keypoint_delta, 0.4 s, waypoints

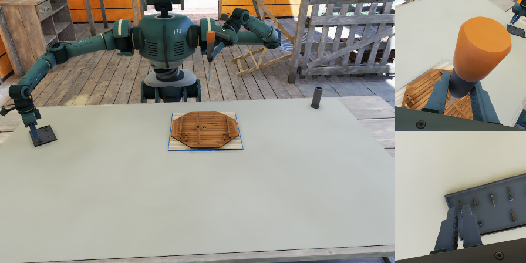R -729 746 1112, 0 100 -1, -52 1 86, 8. L 50 435 1252, -63 61 -48, -61 -1 79, 29. Base. Camera 793, -1 55 83, 100 1 0

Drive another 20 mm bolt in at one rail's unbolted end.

R500511500504500497496501503 L402528454502500507461499549 B500500500
